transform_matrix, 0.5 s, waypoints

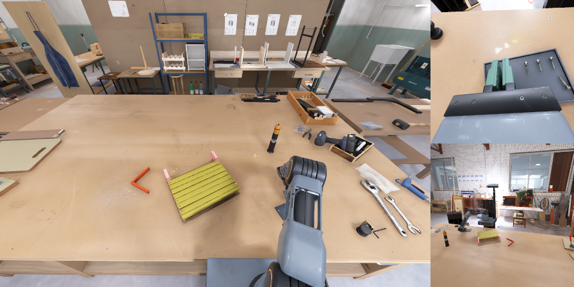R 394 -248 785, -86 -27 -44, -30 95 0, 6. Base. Camera 25 167 1507, 76 1 -65, 1 -100 0
matrix: -0.418 -0.297 -0.859 0.394 -0.128 0.955 -0.267 -0.248 0.899 -0.002 -0.437 0.785; gripper: 0.006
base: 0.000 0.000 0.000

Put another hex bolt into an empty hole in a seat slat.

matrix: -0.437 -0.329 -0.837 0.407 -0.217 0.942 -0.257 -0.227 0.873 0.070 -0.483 0.815; gripper: 0.000
